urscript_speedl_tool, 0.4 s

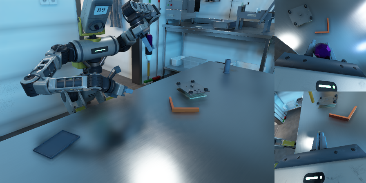R -38 422 973, 67 45 60, 67 0 -75, 2. L 66 233 1061, 49 86 -14, -28 0 -96, 32. Base. Camera 521, 0 40 92, 100 0 0

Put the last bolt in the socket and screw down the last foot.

speedl(in_tool([0.115, -0.009, 0.178, 0.00, 0.53, 0.02]), a=5) # right
rq_move(255) # right
speedl(in_tool([0.000, 0.000, 0.000, 0.00, 0.00, 0.00]), a=5) # left
rq_move(203) # left
set_base([0.000, 0.000, 0.000])
